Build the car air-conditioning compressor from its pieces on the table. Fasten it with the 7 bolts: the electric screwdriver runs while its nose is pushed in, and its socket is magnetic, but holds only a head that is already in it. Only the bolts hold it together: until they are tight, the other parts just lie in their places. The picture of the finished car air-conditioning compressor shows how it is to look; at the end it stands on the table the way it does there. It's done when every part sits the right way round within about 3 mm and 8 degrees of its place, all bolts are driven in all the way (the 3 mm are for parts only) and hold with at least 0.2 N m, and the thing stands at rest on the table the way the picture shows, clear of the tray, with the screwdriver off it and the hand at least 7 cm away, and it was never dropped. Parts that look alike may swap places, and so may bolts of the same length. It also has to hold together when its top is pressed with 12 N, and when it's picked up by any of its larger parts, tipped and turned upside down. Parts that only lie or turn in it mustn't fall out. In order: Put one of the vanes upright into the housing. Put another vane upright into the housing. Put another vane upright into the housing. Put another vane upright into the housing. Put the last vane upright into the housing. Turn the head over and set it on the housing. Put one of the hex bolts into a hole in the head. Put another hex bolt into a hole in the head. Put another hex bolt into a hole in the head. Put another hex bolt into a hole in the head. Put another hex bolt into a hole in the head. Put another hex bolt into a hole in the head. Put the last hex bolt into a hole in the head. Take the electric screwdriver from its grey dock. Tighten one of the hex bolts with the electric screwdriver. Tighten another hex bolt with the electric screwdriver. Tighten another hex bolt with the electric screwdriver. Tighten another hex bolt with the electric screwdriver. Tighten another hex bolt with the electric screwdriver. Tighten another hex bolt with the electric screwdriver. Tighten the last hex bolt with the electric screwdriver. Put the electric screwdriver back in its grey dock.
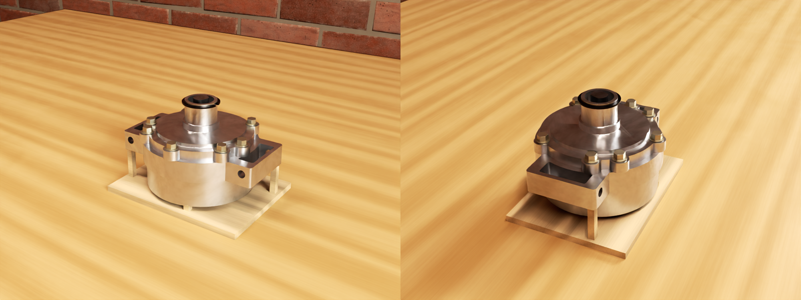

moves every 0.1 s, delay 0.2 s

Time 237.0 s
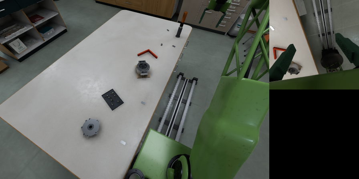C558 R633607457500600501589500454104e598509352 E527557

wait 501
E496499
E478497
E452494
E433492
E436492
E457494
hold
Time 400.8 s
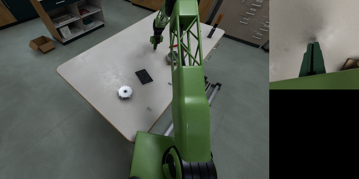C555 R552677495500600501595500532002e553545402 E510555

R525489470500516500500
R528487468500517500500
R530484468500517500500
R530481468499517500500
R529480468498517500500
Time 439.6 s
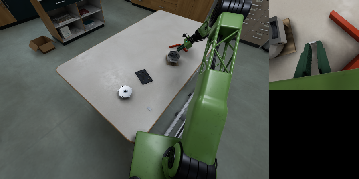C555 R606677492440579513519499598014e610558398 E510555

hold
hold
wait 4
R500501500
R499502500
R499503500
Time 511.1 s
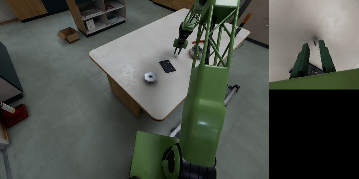C555 R600674473500600501595500470024e583532390 E510555

R501507501500501500496
R502510501
R502510501
R501507501
R500504501
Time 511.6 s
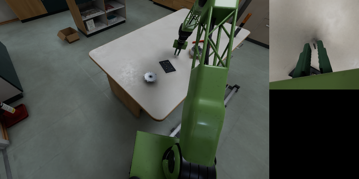C555 R601677473500600501595500469017e584533391 E510555

R500502500
R500501500500500500483
hold
hold
hold
hold
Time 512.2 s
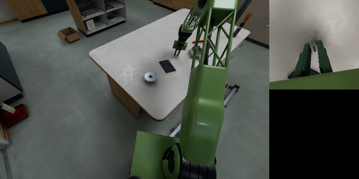C555 R601679474500600501595500469017e584535392 E510555

hold
hold
hold
hold
hold
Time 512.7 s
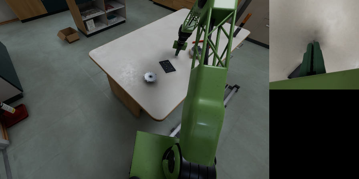C555 R601679474500600501595500469002e584535392 E510555

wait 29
R500498500
R503490501
R508482503500499500500
R520480509500495500500
R533482516499492500500
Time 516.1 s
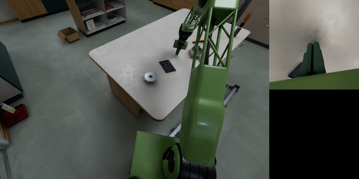C555 R602676474500600501595500469002e584534392 E510555

R542483519499491500500
R545483519500491500500
R545483520501491500500
R544484522501491500500
R544487522501490500500
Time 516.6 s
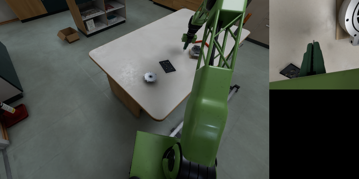C555 R621666483500600500599500483002e594536391 E510555

R544489522500490499500
R543492520500491499500
R539496517500491500500
R529502507500493500500
R517508499
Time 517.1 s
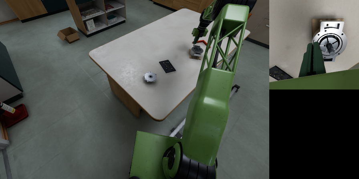C555 R644660494500600500600500501002e606548394 E510555

R506508496
R503505497
R501501498
R500500499
R500500500500499500500
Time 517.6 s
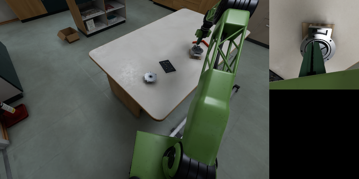C555 R651663494500600501600500506002e612553395 E510555

R500500500
hold
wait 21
R500500499
R500501498
R501502497
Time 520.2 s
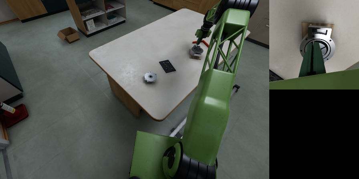C555 R651663494500600501600500507002e612553395 E510555

R501503497500501500500
R501502497
R501502497
hold
R500502499
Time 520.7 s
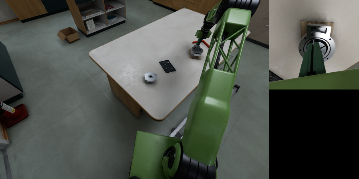C555 R652664492500600501600500506002e612552395 E510555

R499502499
R499503499
R500502500
R500502500
R500502500
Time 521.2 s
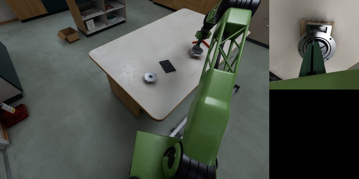C555 R651665491500600501600500506002e612552394 E510555

hold
R500502500
R500502499
R500504499
R500504500
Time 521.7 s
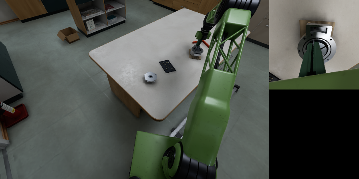C555 R651666491500600501600500506002e612552395 E510555

R499505500
R499505500
R500506500
R500507501
R500505500
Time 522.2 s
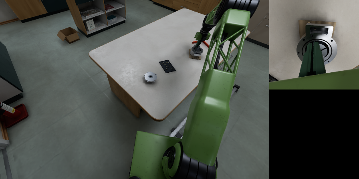C555 R651668491500600501600500506002e612553395 E510555

R500503500
R500503500
R500503500
R500502499
R500502499
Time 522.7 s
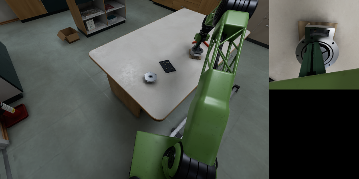C555 R651671491500600501600500506002e613555396 E510555

R500502500
R500502501
R500504501
R500505500
R500500500
hold
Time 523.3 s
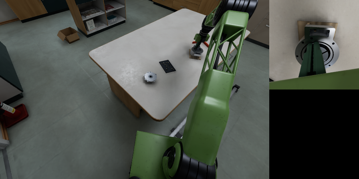C555 R652671491500600501600500506002e613555396 E510555

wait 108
R500499501
R500498502
hold
R500499500500500500514
R501499500501500500504
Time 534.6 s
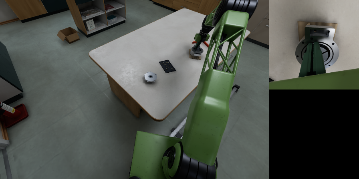C555 R651671492500600501600500506002e613555396 E510555

hold
R500499500500500500500
R499496501
R498487503
R493479504500501500500
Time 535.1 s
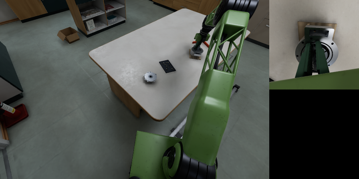C555 R652670492500600501600500506010e613555396 E510555

R479475502501502500500
R470477494501503500500
R476485474500502500500
R490495456498500500500
R501499447497499500500
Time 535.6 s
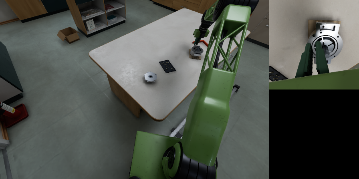C555 R644660492500600502600500503010e608547393 E510555

R505501447496499500500
R507501448496499500500
R506503451497498500500
R503505453500498500500
R499508459502499501500
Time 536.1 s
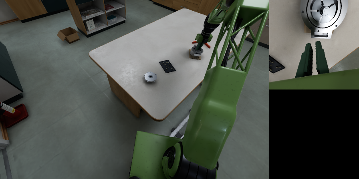C555 R643660466501600498600499504010e607529381 E510555

R497508468502500501500
R498507479502500500500
R498504488
R499502493
hold
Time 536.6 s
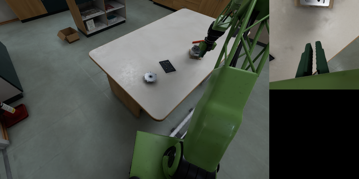C555 R643663447500600501600499505010e609519371 E510555

hold
hold
hold
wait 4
B502498499
B506495499
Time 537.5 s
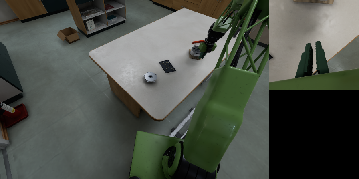C555 R643664445501600501600499505010e609518371 E510555

B510492498
B514488497
B519485495
B523483494
B526480494
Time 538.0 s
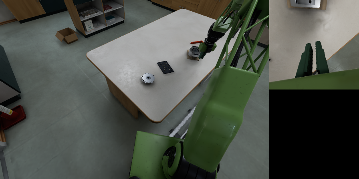C555 R643663445501600501600499505010e608518370 E510555

B530477493
B534474492
B537472491
B541470491
B544468490
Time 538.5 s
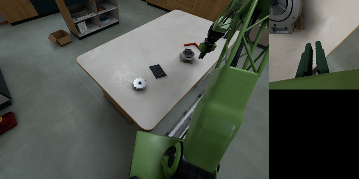C555 R643664445501600501600499505010e606518369 E510555

B547466489
B550465489
B553463488
B555462488
B558461487
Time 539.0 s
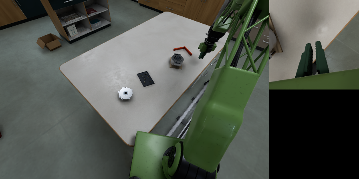C555 R643664445501600501600499505010e606518368 E510555

B560461487
B561461486
B562461486
B564461486
B565461486
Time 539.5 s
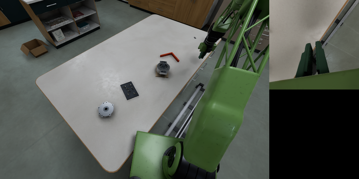C555 R643664445501600501600499505010e606518368 E510555

B565461486
B565462487
B566464487
B565465486
B563466486
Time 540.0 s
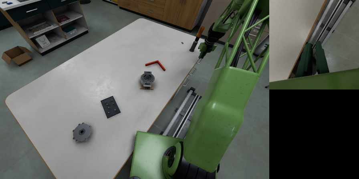C555 R643664445500600501600500505010e606518368 E510555

B562468487
B561469488
B559471488
B557473488
B554475489
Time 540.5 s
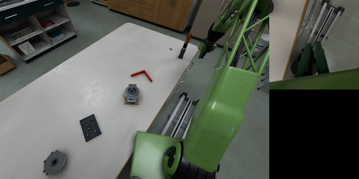C555 R643664445500600501600500505010e606518368 E510555

B551476490
B548478490
B545481491
B541483492
B536484493
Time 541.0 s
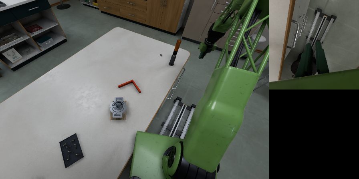C555 R643664445500600501600500505010e607518369 E510555

B532486493
B528488494
B524490495
B519493496
B514495497
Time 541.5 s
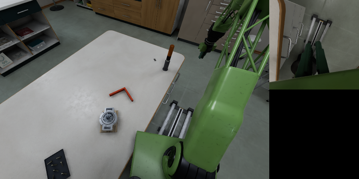C555 R643664445500600501600500505010e608518370 E510555

B509496499
B505498499
hold
hold
hold
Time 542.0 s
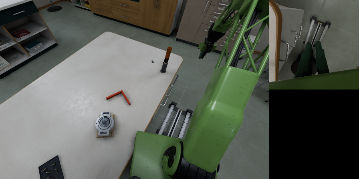C555 R643664445501600501600499505010e609518371 E510555

hold
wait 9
R497500500499500500500
R488501502497499500500
R477502504494498500503
R465504505491498499500
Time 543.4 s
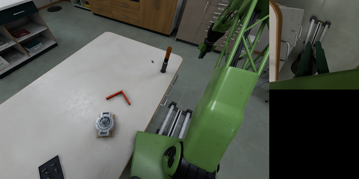C555 R642664445500600500600500505010e608518371 E510555

R456506505489498499500
R451507506488497499503
R451507506487497499505
R452506506487497498500
R453506505487497498500
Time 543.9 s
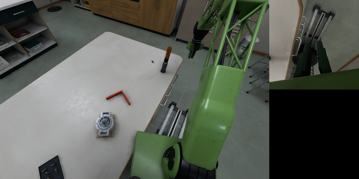C555 R620666448502598482599500510019e596523379 E510555

R452506503487497499503
R452504503487497499505
R452503503487497498500
R453503504487497498503
R452504505487497498500
